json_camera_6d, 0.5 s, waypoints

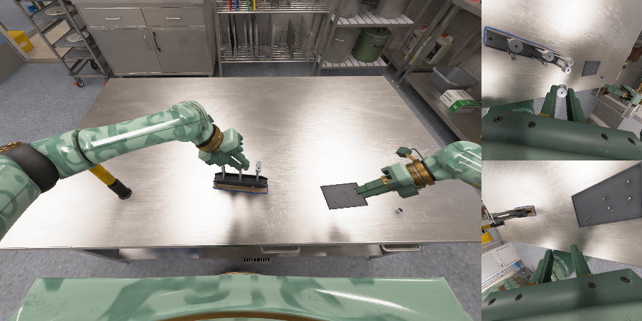R 369 94 569, -64 45 62, 77 37 53, 33. L 3 12 549, 57 47 67, 82 -34 -46, 18. Base. Head 0 55. Camera 1432, 0 -57 -82
{"right": {"position": [0.369, 0.094, 0.569], "rotation": [-0.010, -0.814, 0.581, 0.767, 0.366, 0.527], "gripper": 0.033}, "left": {"position": [0.003, 0.012, 0.549], "rotation": [-0.013, -0.817, 0.576, 0.819, -0.339, -0.463], "gripper": 0.018}, "base": [0.000, 0.000, 0.000], "head": [0.000, 0.958]}

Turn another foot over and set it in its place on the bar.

{"right": {"position": [0.491, 0.122, 0.604], "rotation": [-0.007, -0.814, 0.581, 0.945, 0.184, 0.269], "gripper": 0.033}, "left": {"position": [0.000, 0.000, 0.571], "rotation": [-0.014, -0.818, 0.575, 0.976, -0.137, -0.172], "gripper": 0.000}, "base": [0.000, 0.000, 0.000], "head": [0.000, 0.959]}
